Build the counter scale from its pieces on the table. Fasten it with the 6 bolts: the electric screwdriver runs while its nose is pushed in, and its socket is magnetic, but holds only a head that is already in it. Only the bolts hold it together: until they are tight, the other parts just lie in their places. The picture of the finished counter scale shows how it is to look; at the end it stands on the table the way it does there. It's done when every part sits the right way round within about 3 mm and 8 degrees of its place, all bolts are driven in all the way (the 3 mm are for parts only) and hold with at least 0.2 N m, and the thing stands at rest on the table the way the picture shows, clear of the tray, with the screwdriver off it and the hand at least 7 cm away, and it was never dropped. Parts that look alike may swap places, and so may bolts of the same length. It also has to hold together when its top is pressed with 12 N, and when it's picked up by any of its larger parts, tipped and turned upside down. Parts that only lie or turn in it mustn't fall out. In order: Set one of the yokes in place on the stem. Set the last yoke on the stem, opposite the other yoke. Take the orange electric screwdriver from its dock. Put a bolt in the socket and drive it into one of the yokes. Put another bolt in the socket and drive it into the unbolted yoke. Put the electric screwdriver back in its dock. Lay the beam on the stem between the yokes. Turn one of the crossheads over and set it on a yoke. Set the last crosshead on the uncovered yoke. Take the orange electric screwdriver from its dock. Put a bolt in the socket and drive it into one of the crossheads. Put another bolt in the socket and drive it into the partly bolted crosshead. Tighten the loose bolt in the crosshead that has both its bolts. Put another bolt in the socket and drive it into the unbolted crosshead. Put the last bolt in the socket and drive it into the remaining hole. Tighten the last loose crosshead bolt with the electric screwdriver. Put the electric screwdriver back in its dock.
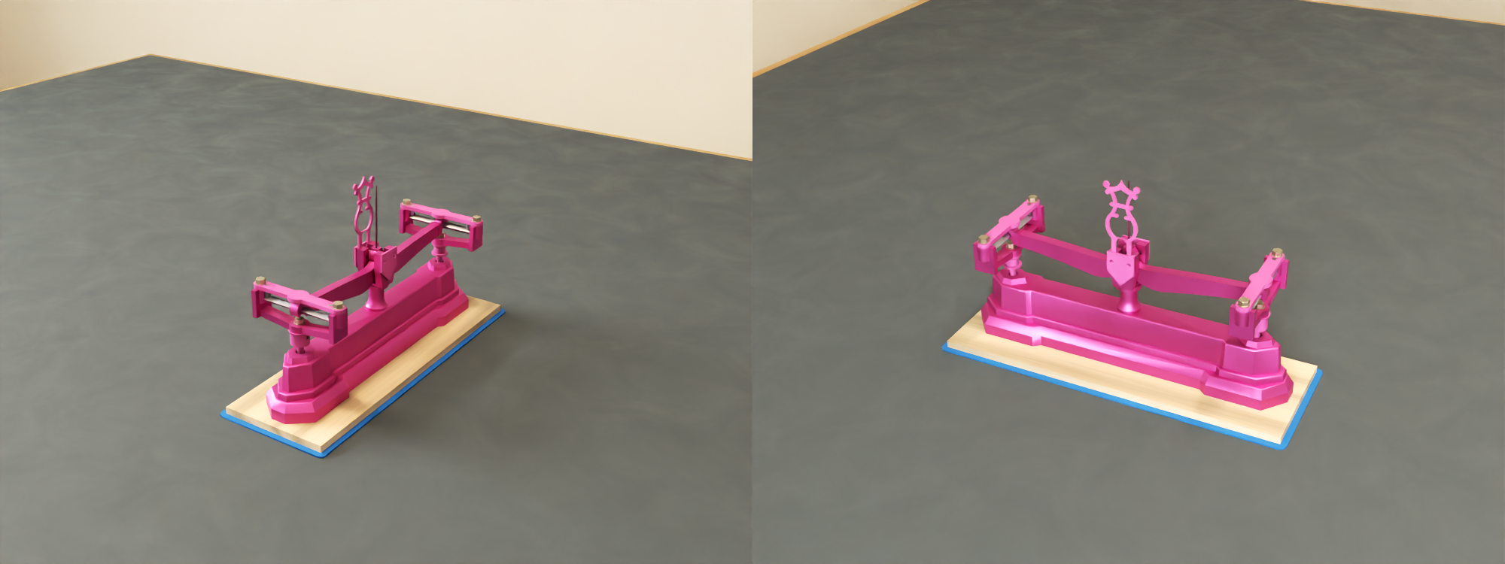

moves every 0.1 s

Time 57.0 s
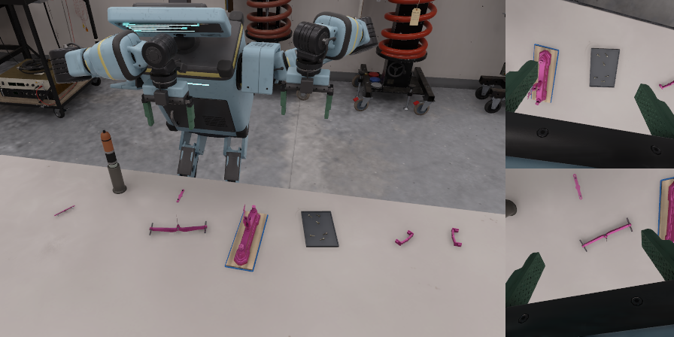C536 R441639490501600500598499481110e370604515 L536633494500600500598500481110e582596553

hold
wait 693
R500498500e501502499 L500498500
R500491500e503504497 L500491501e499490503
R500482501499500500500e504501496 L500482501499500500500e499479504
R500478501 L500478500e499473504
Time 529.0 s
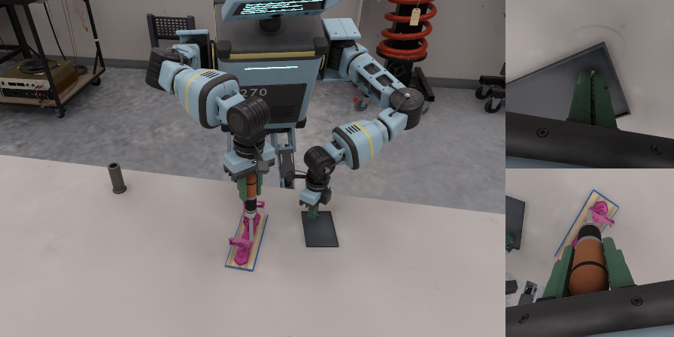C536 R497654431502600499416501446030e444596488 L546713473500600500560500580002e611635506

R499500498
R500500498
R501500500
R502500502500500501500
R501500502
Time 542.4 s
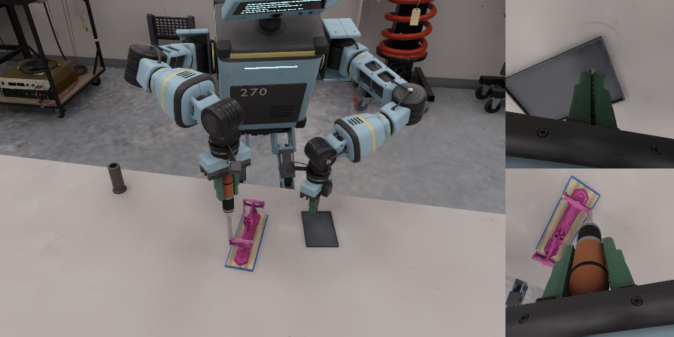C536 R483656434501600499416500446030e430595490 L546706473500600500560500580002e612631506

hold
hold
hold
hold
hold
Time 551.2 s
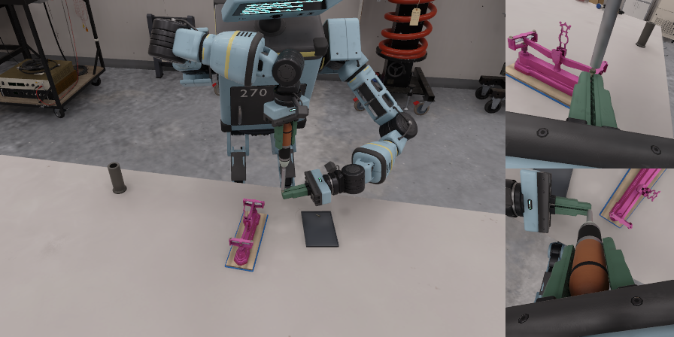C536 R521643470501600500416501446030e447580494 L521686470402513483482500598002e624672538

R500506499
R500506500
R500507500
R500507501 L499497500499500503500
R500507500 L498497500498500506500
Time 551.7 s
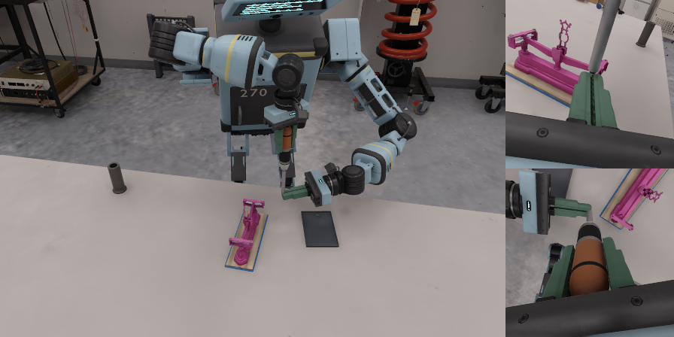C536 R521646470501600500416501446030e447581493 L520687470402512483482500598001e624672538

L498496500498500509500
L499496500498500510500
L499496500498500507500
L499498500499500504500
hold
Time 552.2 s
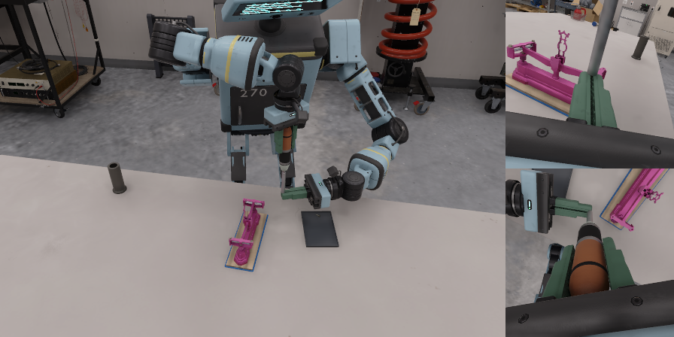C536 R521646470501600500416501446030e447582493 L520686470402501483483500598002e620678542

hold
R500501501
R499499501
R499499501
hold
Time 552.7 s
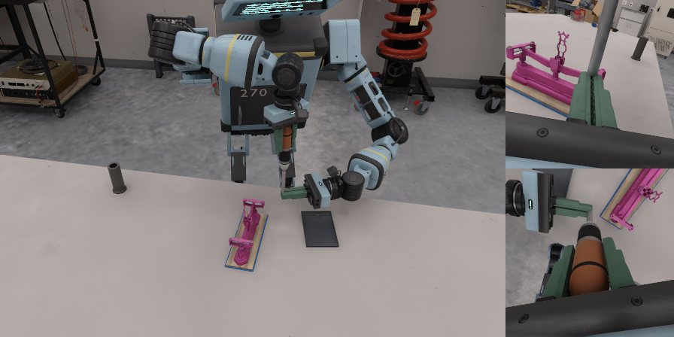C536 R521645470501600500416501446030e447581493 L520686470402500483483500598002e619678542

R500501500
hold
hold
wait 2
L500500500500500500514
L500500500500500500512
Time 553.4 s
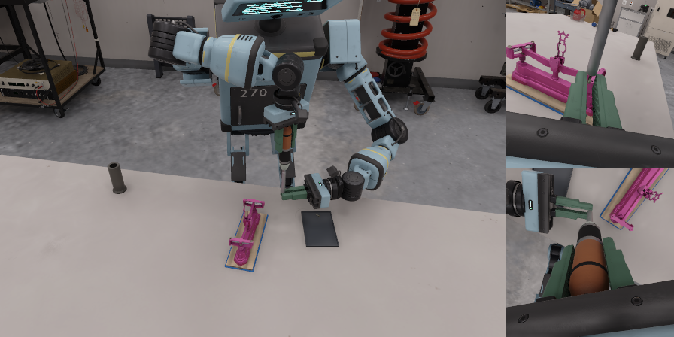C536 R521645470501600500416501446030e447581493 L520686470402500483483500598014e619678542

hold
hold
hold
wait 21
L501500500
R500497500 L504500501
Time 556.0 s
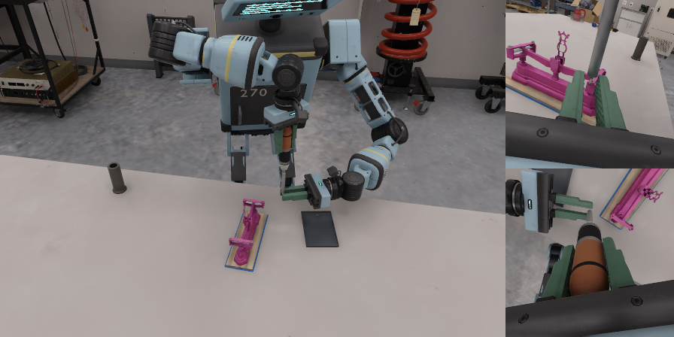C536 R521646470501600500416501446030e447582493 L520686470402500483483500598014e619678542

R499495500 L507500502499500500500
R496493501 L511500503498500499500e508495504
R489494502 L513500503494500497500
R480496502 L514502502487500493500
R470500503 L512505503480502488500
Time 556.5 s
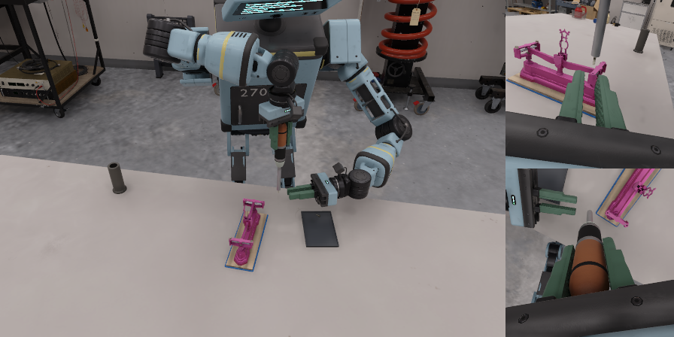C536 R516643471501600500416501446030e442580494 L526687471402504482483511598014e623676544

R460503504e462498507 L510505502473503483500
R457506505 L507505502467505480500
R460508506 L507507502464507479500
R468509505 L506507502464510478495e510484493
R478510503 L506507502464512478500
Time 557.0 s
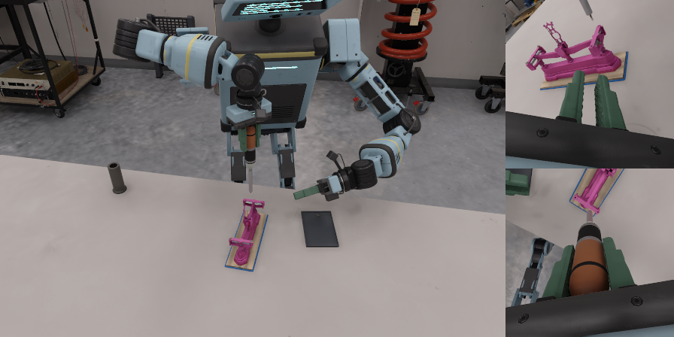C536 R495647473501600500416501446030e422581498 L530690472406529483508568573008e629670542

R487509502 L507506502465515478500
R494507500 L507508502466517478500
R498504500 L507506502467519478500
L507506502468521479500e503485489
L507506502469523479500
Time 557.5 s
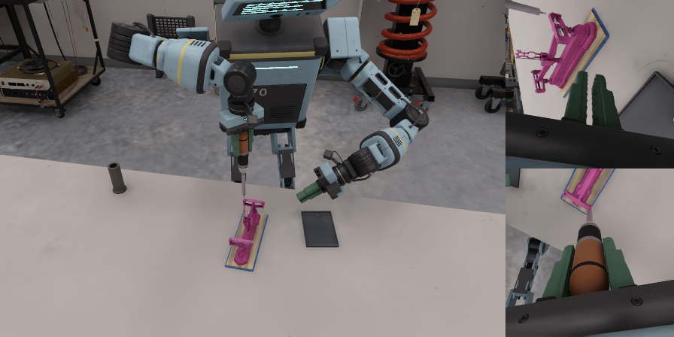C536 R492651474501600500416501446030e419583498 L534694473417555486554584509007e632662538

L507507502471524479500
L507507503472526479500
L507506502474529479500
R500499500 L508506502475530480500
L508505502477532481500
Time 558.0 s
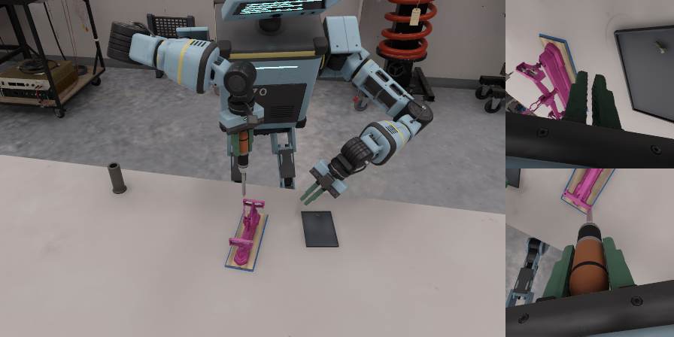C536 R492651474501600500416501446030e419583498 L538697474437576488566546440007e631656531

L508505503479533481500e495485484
L508505502481534481500
L508505502483536481500
L508505502485537481500
L508504502487538482500
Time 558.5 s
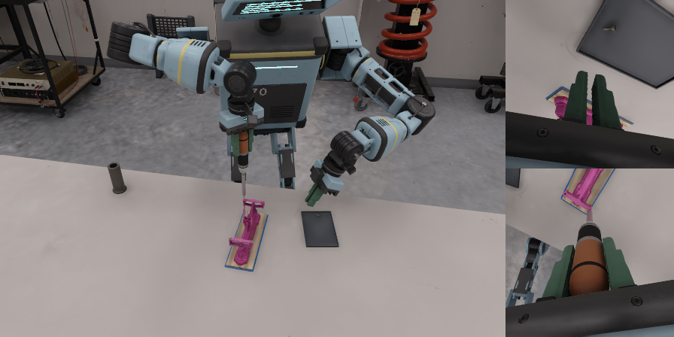C536 R492651474501600500416501446030e419583498 L543700475461592493519501402007e628650523

L509505503489539482500
L509504503491540483500
L509504502494540484500e488485484
L508505502496538484500
L507506502498535486500
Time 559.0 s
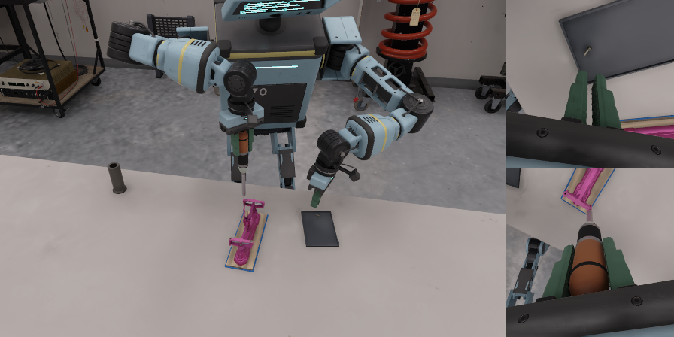C536 R492651474501600500416501446030e419583498 L547702476488599498446492416007e621643515

L506508502500529489500
L505509501500520493500
L503510501500512496500
L501509501500505498500
L500507501
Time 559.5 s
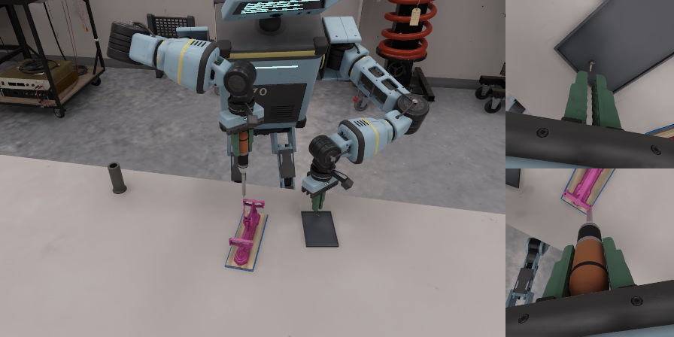C536 R492651474501600500416501446030e419583498 L549707477500600500420500440007e617642512

L500503500500500500500
L500500500
hold
hold
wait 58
R500500500 L501501499500498500504
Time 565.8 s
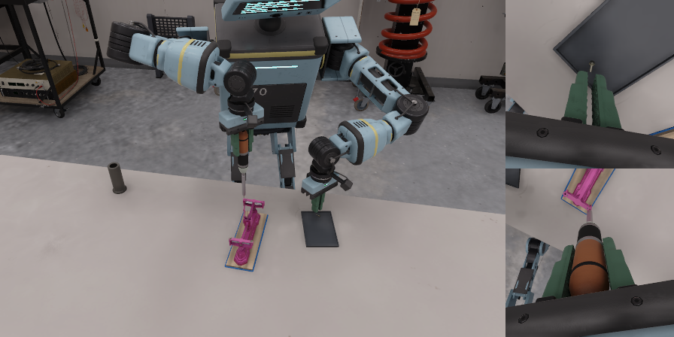C536 R492651474501600500416501446030e419583498 L549708477500600500421500439007e617643512

R501501499 L503504496500494500500
R501502498 L505507494500491500500
R500502498 L506510494500491500500
L505511495500493500500
R500500501 L502509497
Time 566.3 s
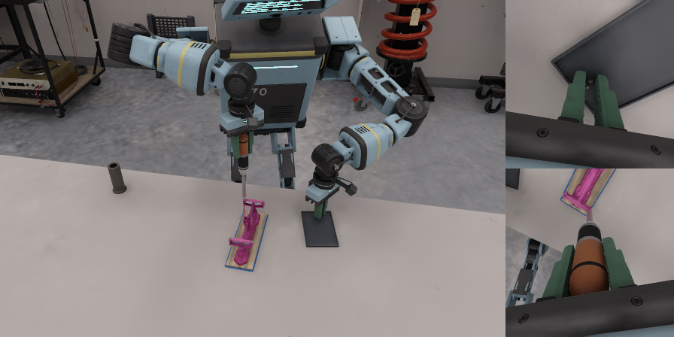C536 R492652473501600500416501446030e420584498 L552713474500600500430500429011e617645513

R501499502 L500506499
R501499501
R500499499 L500501501500500500489
R499500499
R498500500
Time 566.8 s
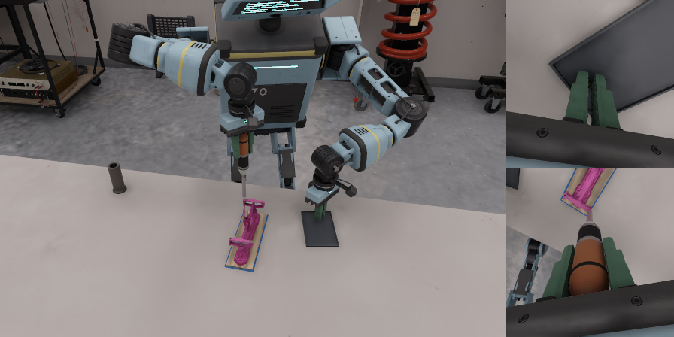C536 R492652473501600500416501446030e420584498 L552713474500600500430500429006e617646513

R500499500
hold
R500500500 L500501500
R500500501 L500500500
L500497499
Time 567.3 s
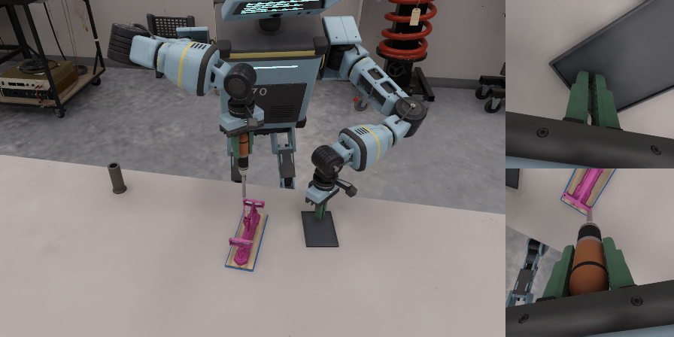C536 R492653474501600500416501446030e419584498 L552713474500600500430500429006e617646513

R501499500 L499496497
R500499499 L499496494
R499500499 L499499492
L499502494
R500500500 L499504498
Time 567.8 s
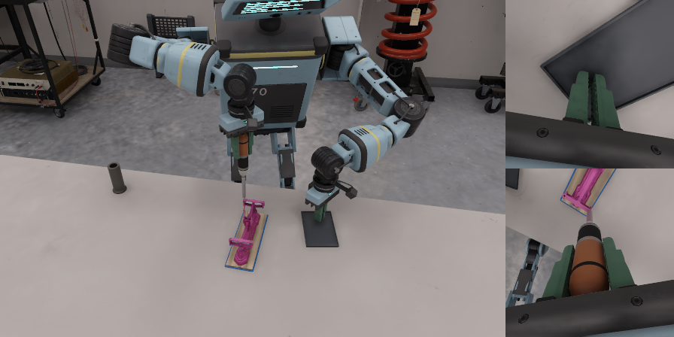C536 R492653473501600500416501446030e419584498 L551713471500600500430500429006e616645512

R501500500 L500504499
R501501500 L500502499500500500514
L501501500500500500509
hold
L500501500
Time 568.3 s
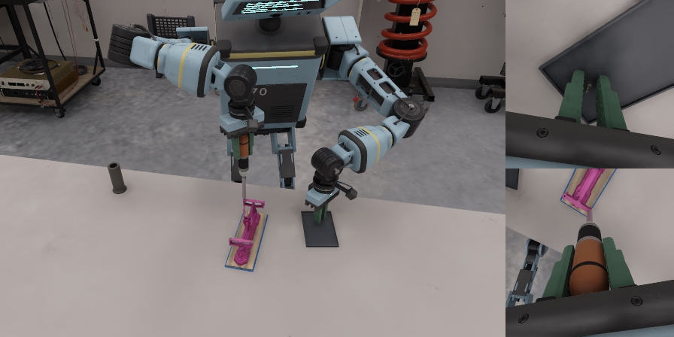C536 R492653473501600500416501446030e420584498 L551713471500600500429500429015e615646512

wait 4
L500500500
L500498500
L499495501
L497491503e501493497
L496490504500500500494
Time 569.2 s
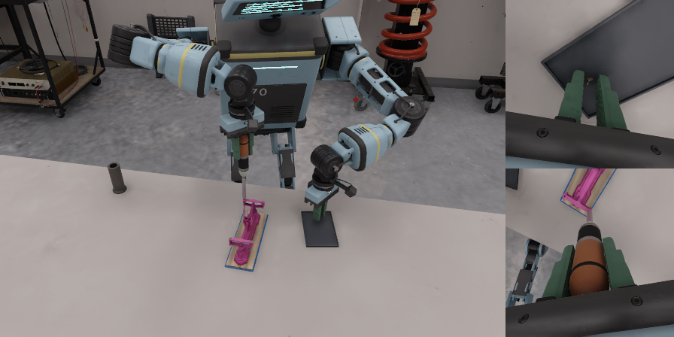C536 R492653473501600500416501446030e420584498 L550711472500600500429500429015e616644511

L494492506
L494495505
hold
L499500501
hold
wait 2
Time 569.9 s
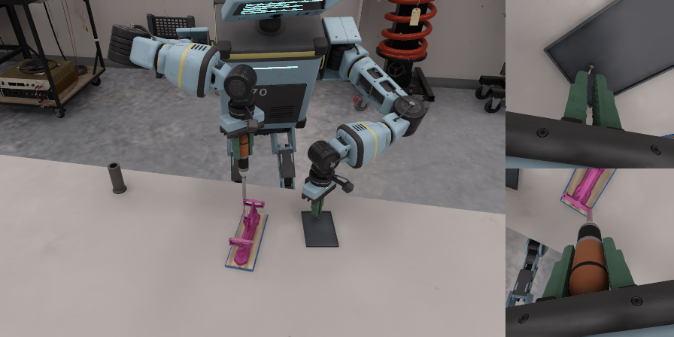C536 R492653473501600500416501446030e420584498 L549709473500600500429500429008e615643511

hold
hold
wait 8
R499500500 L500501501500503500500
L501503501500507500500
R500500500 L501505501500508500500
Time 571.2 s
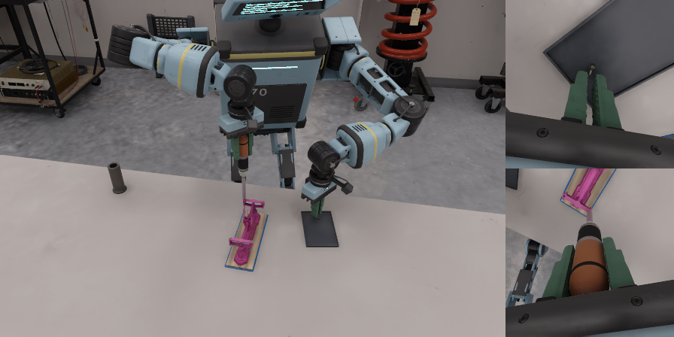C536 R492653473501600500416501446030e419585498 L549710474500600500425500434008e615643511

R501500501 L501507501500508500500
L500508501
R500500502 L500507500500502500500
R499499501 L500505500
R498499500
